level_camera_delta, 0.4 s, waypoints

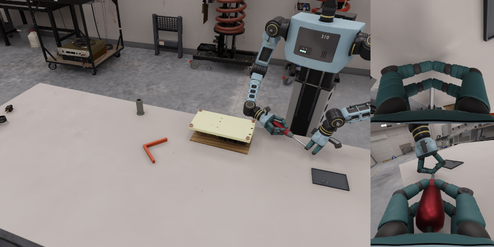R 506 869 1133, 68 15 -72, -73 21 -65, 6, tips 19 -12 130, 19 11 129, -19 7 128, -19 -9 128. L 617 912 1013, -19 98 9, -72 -8 -69, 0, tips 19 5 108, 19 -5 108, -19 -4 108, -19 5 108. Base. Camera 929, 0 59 81, 100 0 0

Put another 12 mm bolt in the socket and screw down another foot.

R500499500500500500494t499509497i502484492m502487493r502513493 L499497503492498509500t500495496i500509493m500507494r500493494 B500500500
